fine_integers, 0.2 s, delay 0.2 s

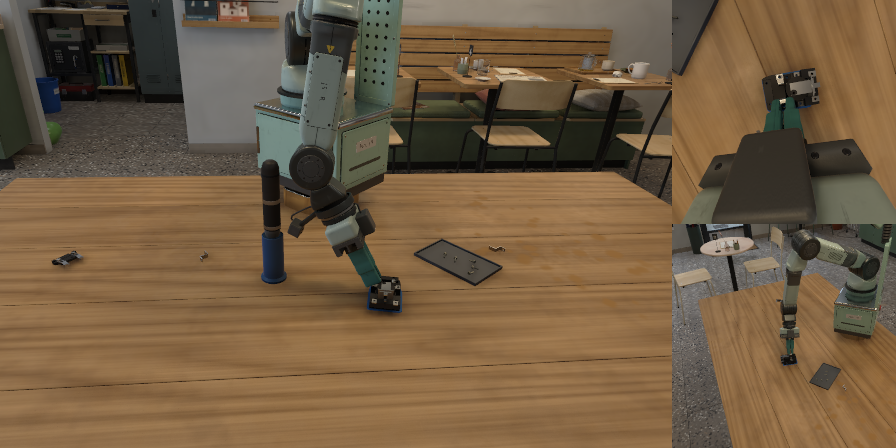R 258 341 39, -19 46 -87, 84 53 9, 7. Camera 868 742 508, -70 -55 -45, -63 77 3
25814,34060,3865,-12843,-23810,-4497,695

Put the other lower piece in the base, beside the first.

25908,34023,4063,-12861,-23815,-4502,24
